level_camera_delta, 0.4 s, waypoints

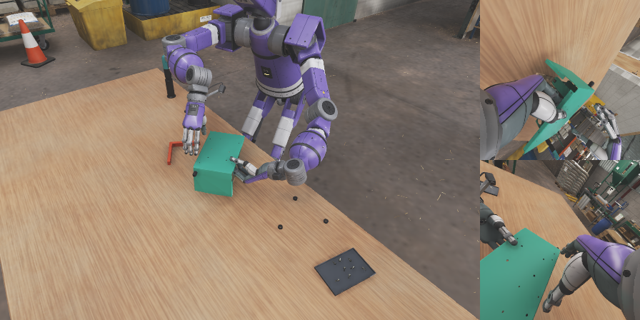R -146 669 885, 1 100 0, -20 0 -98, 96, tips 15 -12 123, 21 106 124, 4 106 125, -13 107 122. L -28 714 833, -79 -36 50, 42 -91 3, 0, tips 16 -42 124, 22 -54 125, 5 -52 126, -12 -46 120. Base. Camera 845, 0 65 76, 100 0 0

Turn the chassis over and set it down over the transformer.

R500500500500500500500t500500500i500500500m500500500r500500500 L495506507500500498500t500465481i497521489m500510495r501503498 B500500500
